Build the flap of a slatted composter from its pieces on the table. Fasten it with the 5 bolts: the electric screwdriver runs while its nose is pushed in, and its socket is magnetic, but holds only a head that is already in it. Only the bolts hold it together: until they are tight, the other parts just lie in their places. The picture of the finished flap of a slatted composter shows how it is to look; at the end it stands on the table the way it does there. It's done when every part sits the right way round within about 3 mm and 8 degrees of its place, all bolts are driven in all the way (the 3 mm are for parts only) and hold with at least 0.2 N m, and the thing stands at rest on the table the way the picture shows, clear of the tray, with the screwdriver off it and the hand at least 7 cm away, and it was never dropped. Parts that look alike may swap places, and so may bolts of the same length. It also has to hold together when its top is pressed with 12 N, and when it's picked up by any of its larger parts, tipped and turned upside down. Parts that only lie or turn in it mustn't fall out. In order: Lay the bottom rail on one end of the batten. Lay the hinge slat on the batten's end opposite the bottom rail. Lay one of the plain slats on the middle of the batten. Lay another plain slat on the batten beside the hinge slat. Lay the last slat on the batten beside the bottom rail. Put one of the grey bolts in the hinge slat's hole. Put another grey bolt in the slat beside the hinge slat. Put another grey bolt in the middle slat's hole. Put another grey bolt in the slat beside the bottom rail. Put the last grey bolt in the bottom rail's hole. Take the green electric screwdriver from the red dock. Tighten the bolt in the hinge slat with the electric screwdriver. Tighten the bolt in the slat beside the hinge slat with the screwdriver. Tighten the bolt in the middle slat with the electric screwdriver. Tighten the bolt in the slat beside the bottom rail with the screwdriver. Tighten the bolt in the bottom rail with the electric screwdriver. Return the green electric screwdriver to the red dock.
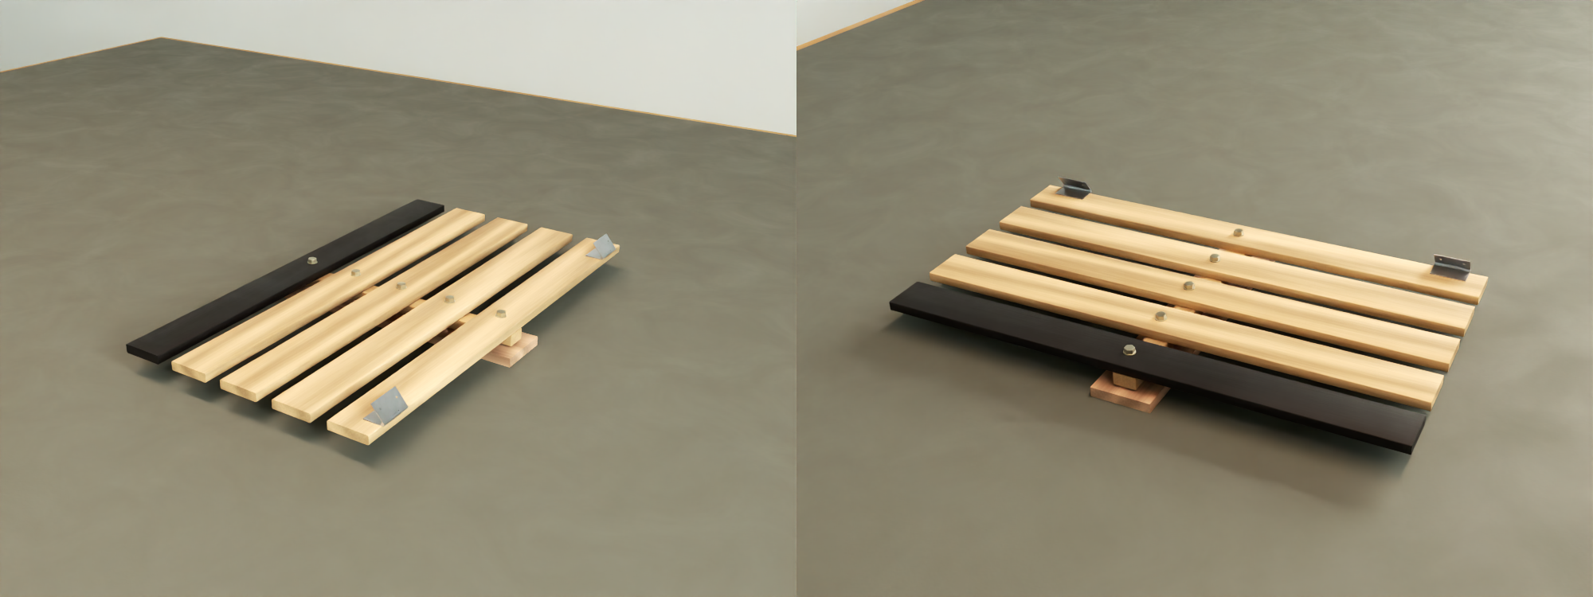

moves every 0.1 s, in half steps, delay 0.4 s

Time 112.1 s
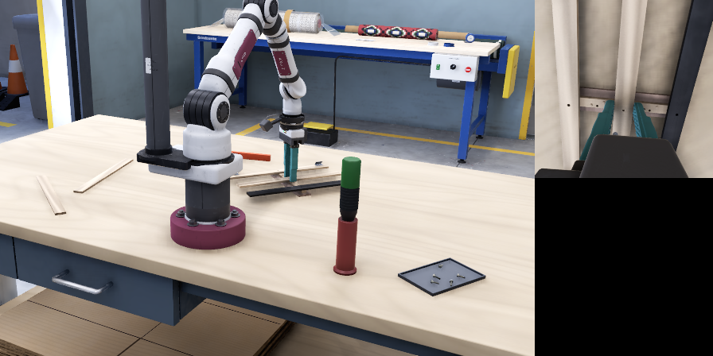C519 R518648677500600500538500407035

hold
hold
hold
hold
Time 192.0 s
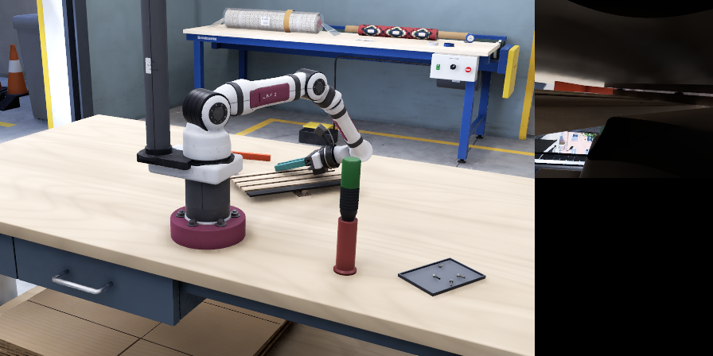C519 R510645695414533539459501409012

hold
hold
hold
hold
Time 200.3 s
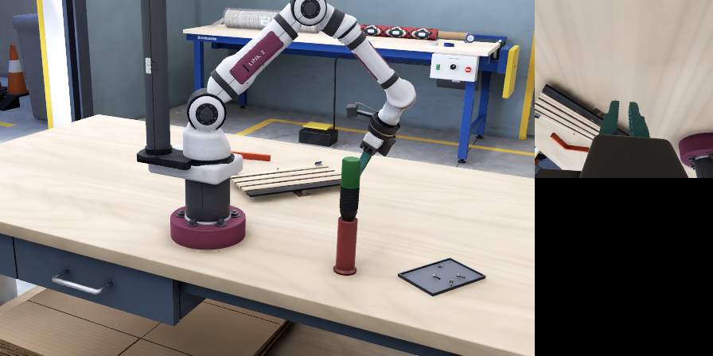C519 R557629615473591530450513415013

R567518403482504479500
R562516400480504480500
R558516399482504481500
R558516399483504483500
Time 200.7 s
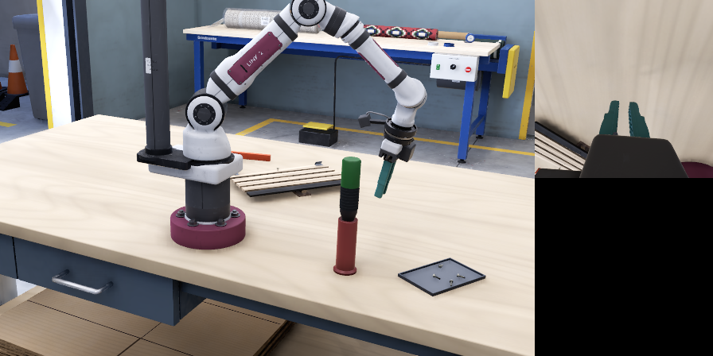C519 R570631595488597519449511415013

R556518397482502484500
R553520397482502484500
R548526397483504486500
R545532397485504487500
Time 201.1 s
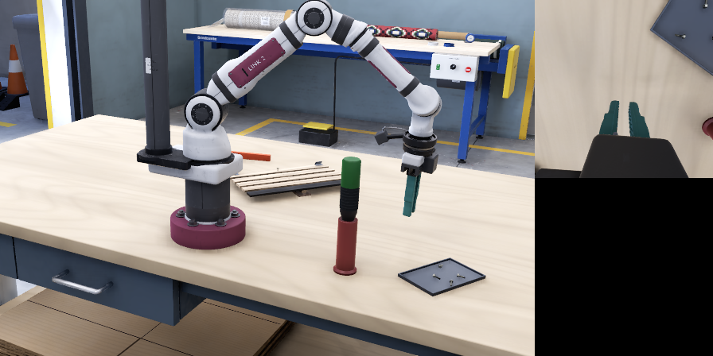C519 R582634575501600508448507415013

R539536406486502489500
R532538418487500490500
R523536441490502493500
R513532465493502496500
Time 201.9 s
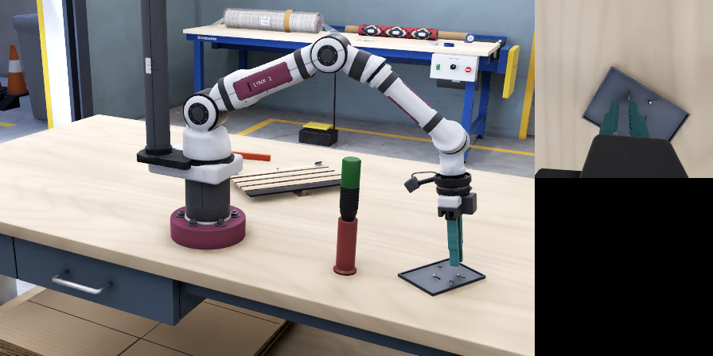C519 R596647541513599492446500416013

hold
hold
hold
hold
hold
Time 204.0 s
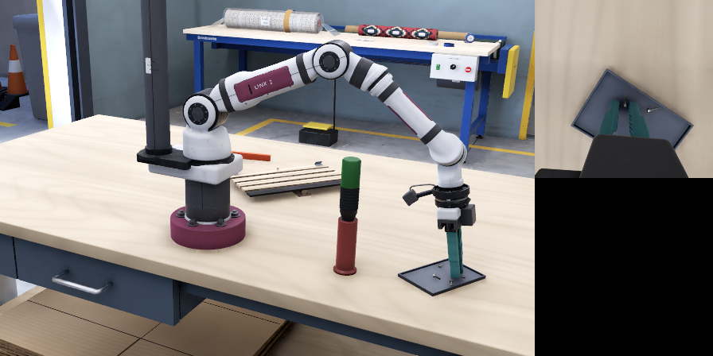C519 R596651540515598491449500414013

hold
hold
hold
hold
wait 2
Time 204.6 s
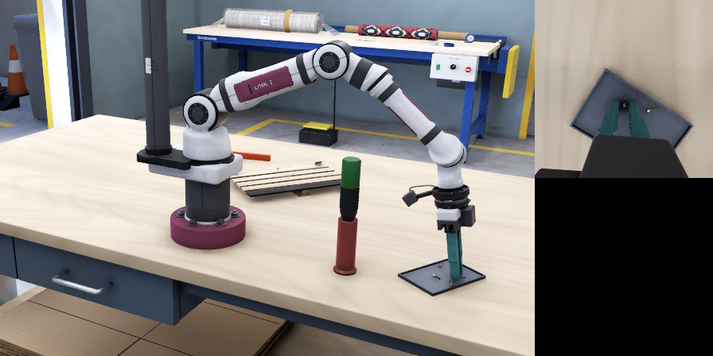C519 R596651540515598491449500414006

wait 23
R500498500
R499488501
R497476506
R494464523503500503500
R487458544508500506500
R478458572513500507500
R472462592515500510500
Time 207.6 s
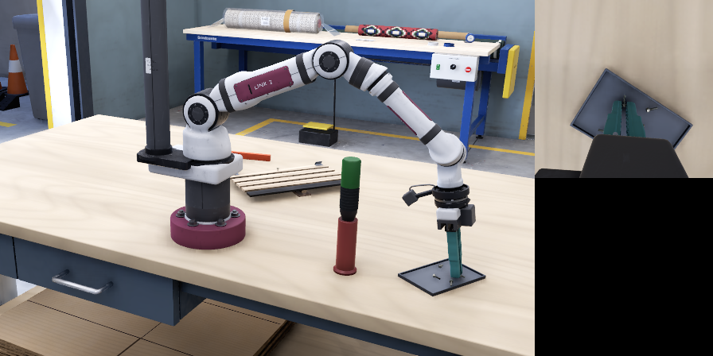C519 R596650540515598491449500414006

R464466600518500513500
R457470601520502514500
R449474600521502516500
R447478600521500516500
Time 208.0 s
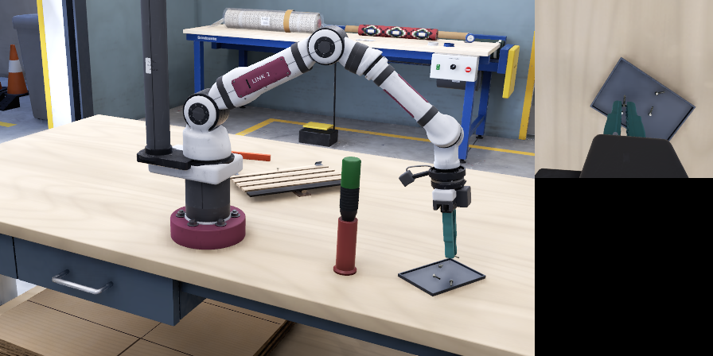C519 R592640554511599498449504414006

R445480601522500517500
R444482603524500519500
R441484603524502519500
R438486600522502520500
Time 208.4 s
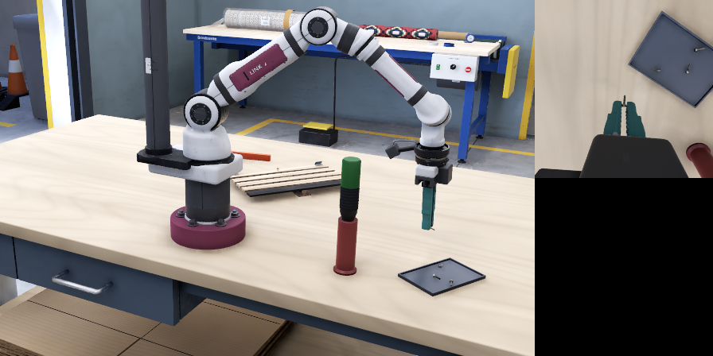C519 R583635572503600509447509416006

R435486597524502521500
R435486594525500523500
R434488595525502526500
R435488597524502527500
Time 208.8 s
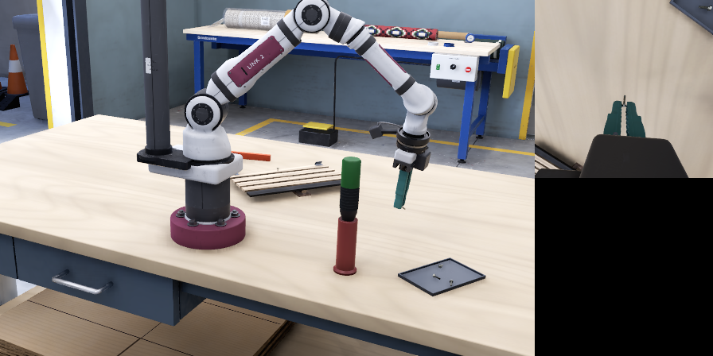C519 R572631593492597524445516418006

R435488597524502527500
R434488595525504529500
R431490595525504531500
R431492595525504531500
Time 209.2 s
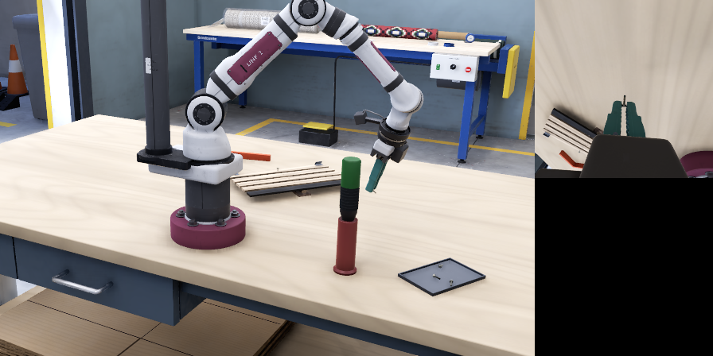C519 R559629613478590539441519422006

R433494597522504531500
R437498598519506531500
R440504598519506531500
R444508597518508530500
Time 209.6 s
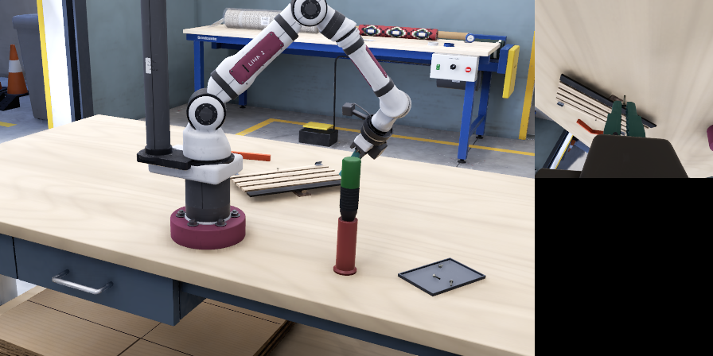C519 R545627632462576553435519426006

R445510598517508528500
R445514598515508527500
R445520596512508527500
R448528590510508524500
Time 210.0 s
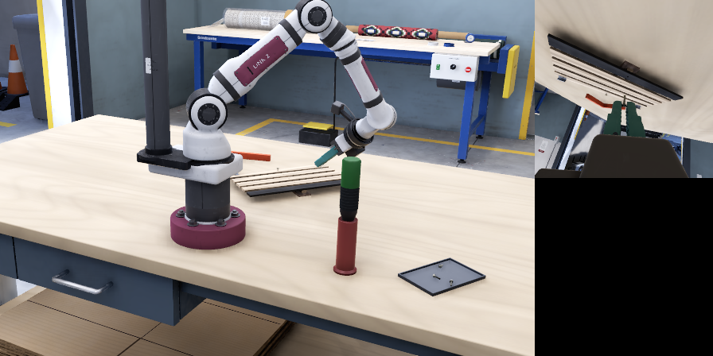C519 R532627653449559563429514431006

R452534583508508520500
R457538573507508516500
R473540549504506510500
R487540527
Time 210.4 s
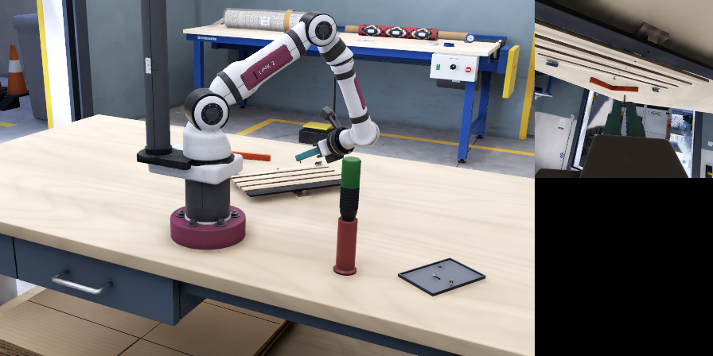C519 R521630673443542570424505435006

R498532510501502501500
R500522503
R500512500
hold
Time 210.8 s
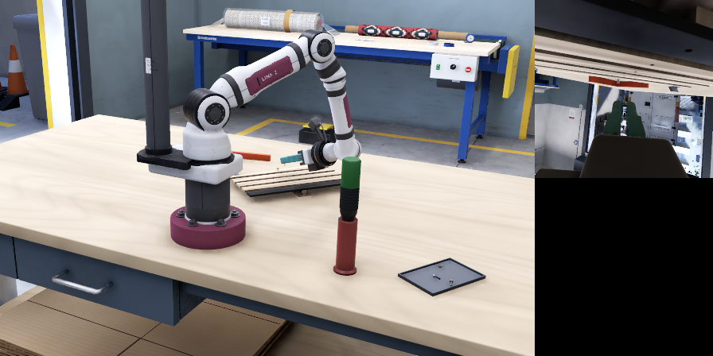C519 R514638686441533574422500438006

hold
hold
hold
hold
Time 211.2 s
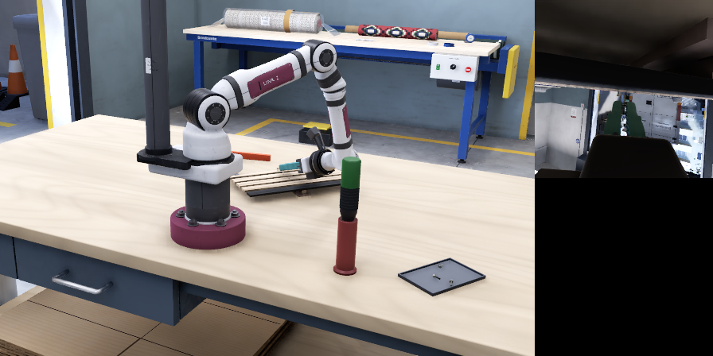C519 R514642686442533574421500438006

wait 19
R500502500
hold
R500504500
hold
R500502500
R500504500
hold
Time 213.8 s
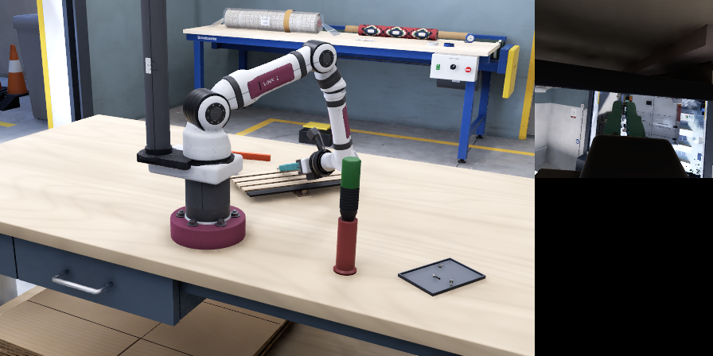C519 R514642686442533574421500438006

R500504500
hold
hold
hold
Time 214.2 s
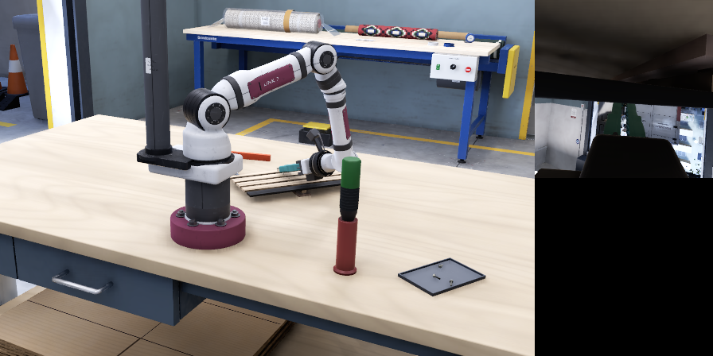C519 R514643686441533574421500438006

hold
hold
hold
hold
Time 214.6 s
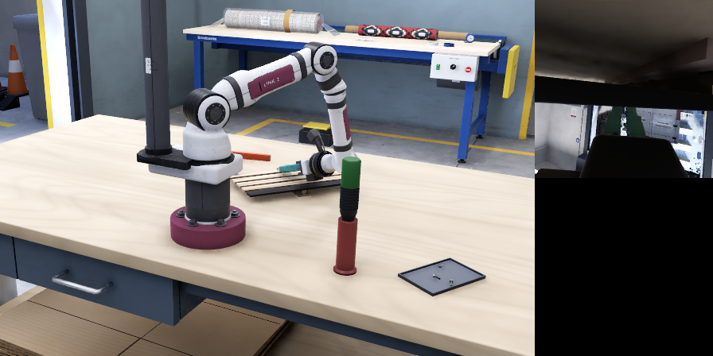C519 R514643686441532574421500438006

hold
hold
hold
hold
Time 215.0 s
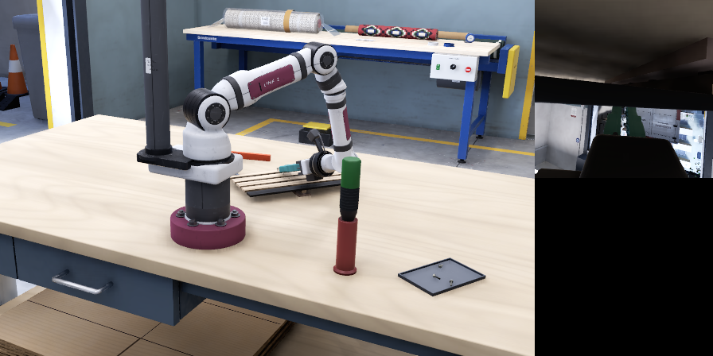C519 R514643686441532574421500438006

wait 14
R500502500
R500498500
R501496499
hold
R501500499
R500502500
R500504500
R500504500
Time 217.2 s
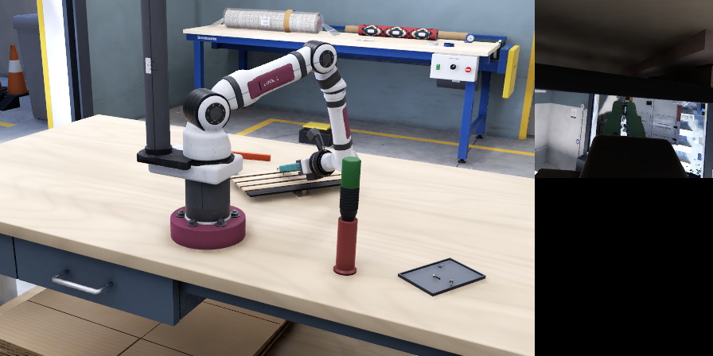C519 R514642686442533574421500438006

R500504500
R500504500
hold
hold
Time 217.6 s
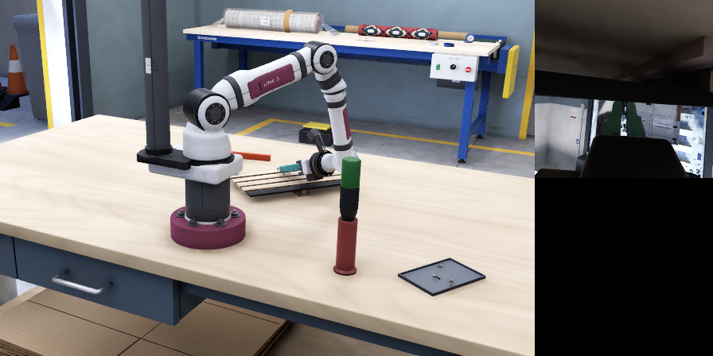C519 R514643686441533574421500438006

hold
hold
hold
hold
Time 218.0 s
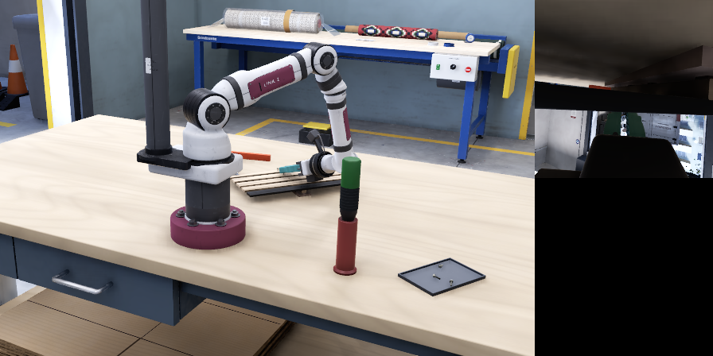C519 R514644686442533574421500438006

hold
hold
hold
hold
hold
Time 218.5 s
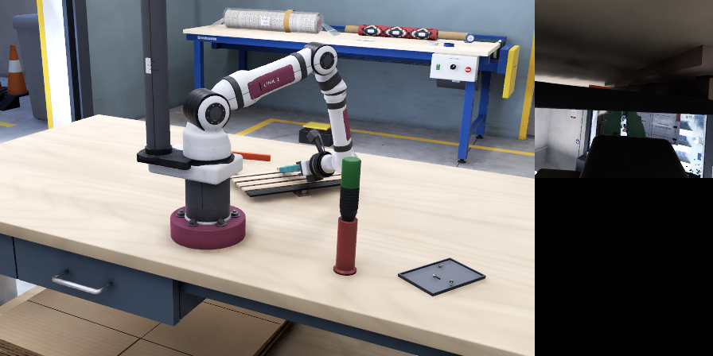C519 R514644686442533574421500438006

hold
hold
hold
hold
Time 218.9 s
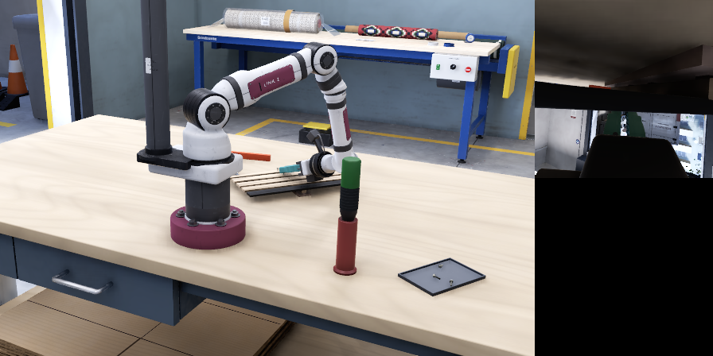C519 R514644686442533574421500438006

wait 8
R500502500
hold
R500502500
R500502500
hold
R500502500500500500514
R500502500500500500506
hold
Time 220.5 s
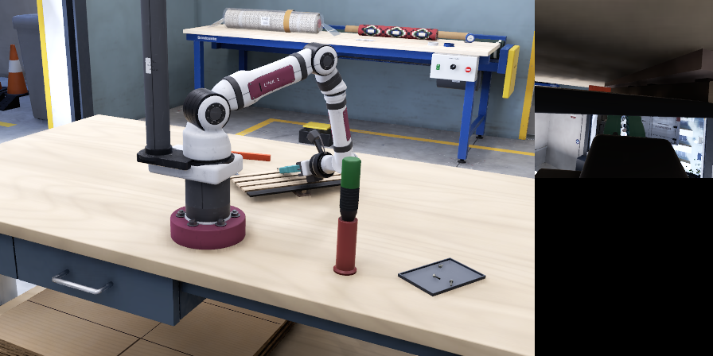C519 R514644686442533574421500438006

hold
hold
hold
hold
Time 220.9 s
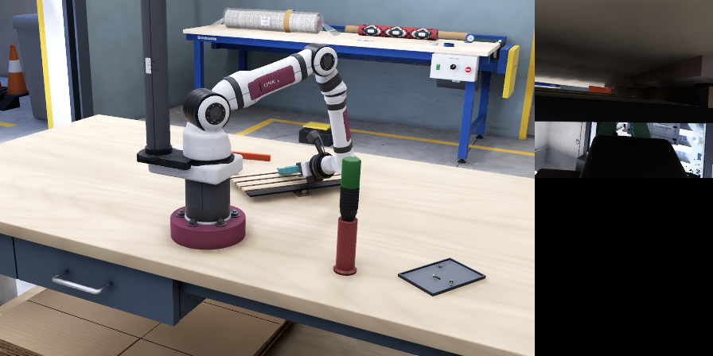C519 R514644686442533574421500438012

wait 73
R500492500
R501482501
R507468493499500499500
R516458479497498497500
R529454452493496493500
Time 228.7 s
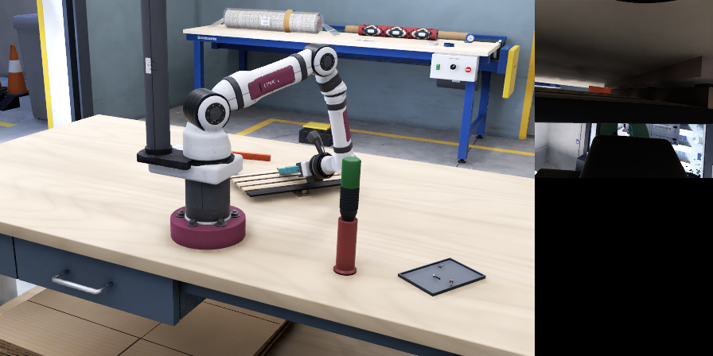C519 R514644686442533574421500438012

R542454428492494489500
R550460414489494486500
R555470410485494484500
R555478404483494483500
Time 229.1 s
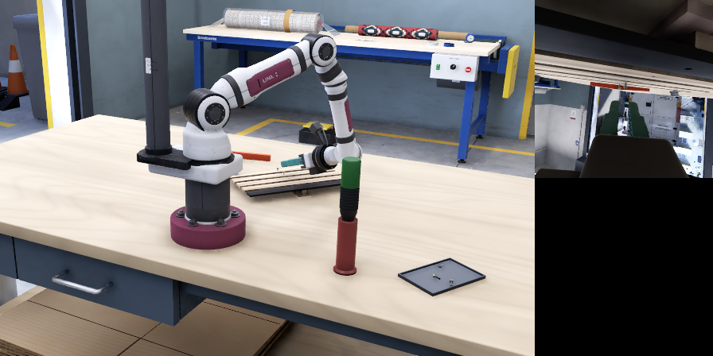C519 R517636681442537573422501438012

R555486399482494481500
R553488397480494480500
R552490402478496477504
R552494402475496477500
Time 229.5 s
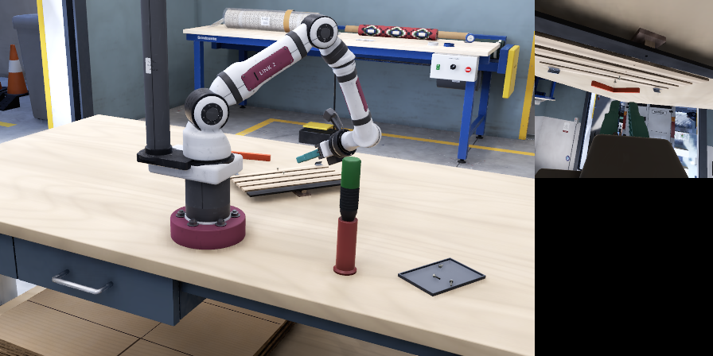C519 R528629663445550567424503435012

R552500402475496477500
R553504400473498476497
R552506399473500476500
R553508400473500476500
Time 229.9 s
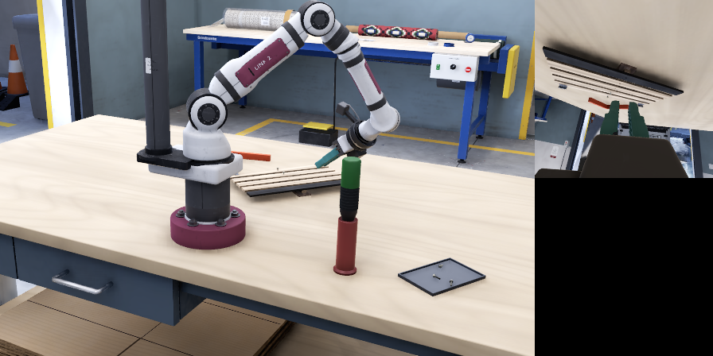C519 R539627642453567557426505433016

R556512403472500477500
R560512402472500477500
R563508399472502477500
R558508399472502477500
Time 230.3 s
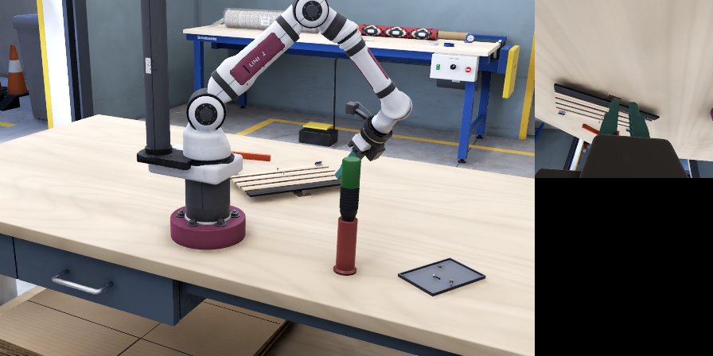C519 R549628621465583544427506432013

R551510400473502479500
R548514400473502479500
R548518397475502480500
R546520396476504481500
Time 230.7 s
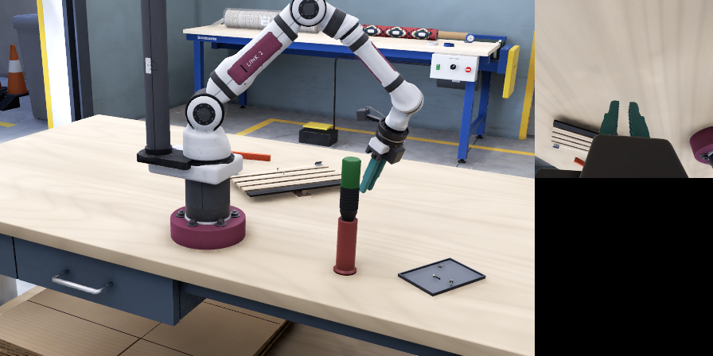C519 R561630601480594528427504432013

R545520394476504481500
R545522394478502483500
R542526394478502483500
R538528396479502484500
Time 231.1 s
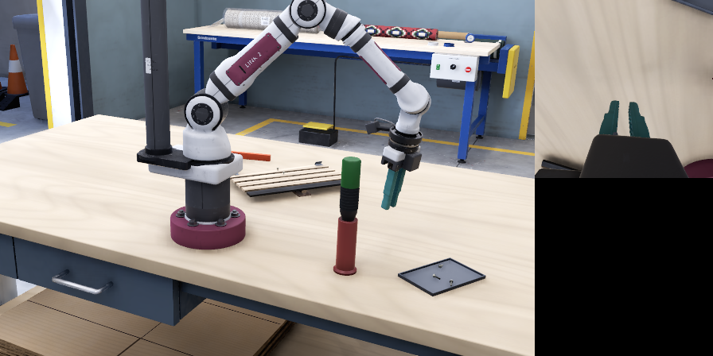C519 R571633580493599513426503433013

R531532397479502487500
R526536404480502488500
R523538418483502489500
R516536442489502491500
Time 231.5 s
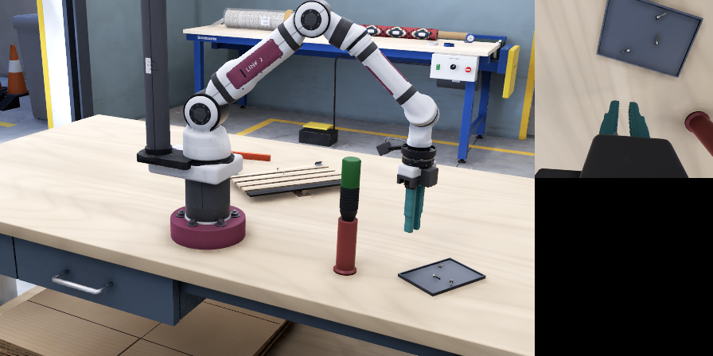C519 R580639555505600497425502434013

R507532468493500496500
R503522486
hold
hold
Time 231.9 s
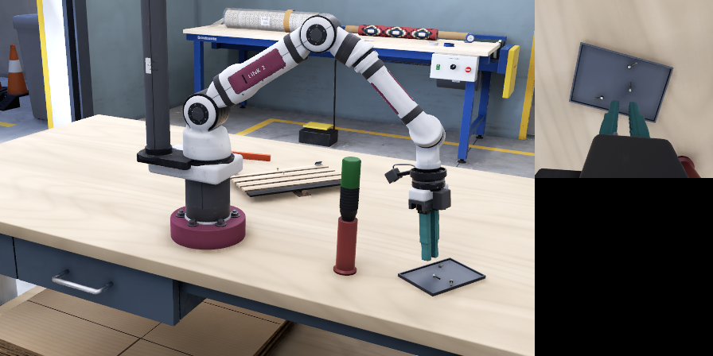C519 R583645542510599489424500435013

R500500500
hold
hold
hold
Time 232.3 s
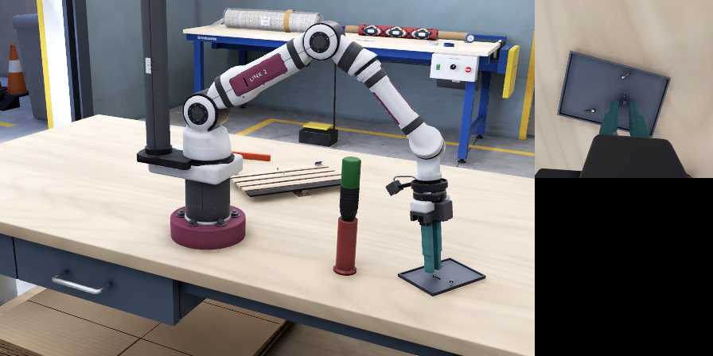C519 R584648540511599487424500434013

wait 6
R500502500
R501506499500496500500
R501510499500494500500
R499510499
R499510501
R499508501
R499506501
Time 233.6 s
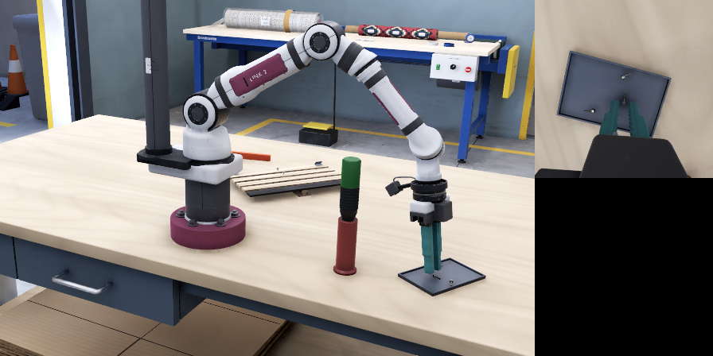C519 R584649540511599487426500433013

R500504500
R500504500
hold
hold
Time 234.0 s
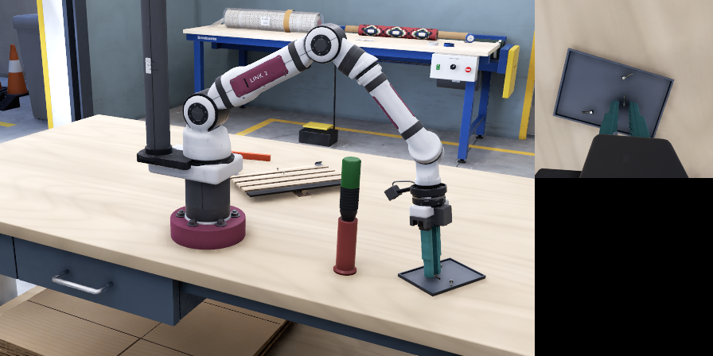C519 R584651540511599487426500432013

R500502500500500500487
hold
hold
hold
hold
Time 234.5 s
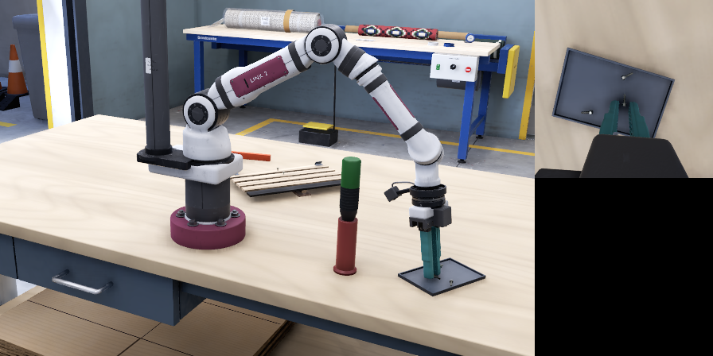C519 R584651540512599487426500432009

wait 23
R500496500
R499486499
R496468510501500501500
R493454530506500503500
R488452556511500509500
R477458582517500511500
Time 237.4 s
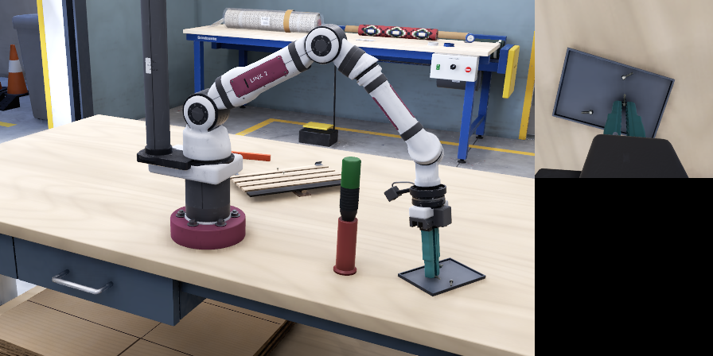C519 R584651540511599487426500432006

R472462597520500514500
R468466601522500517500
R466472603525500517500
R465476604527500519500
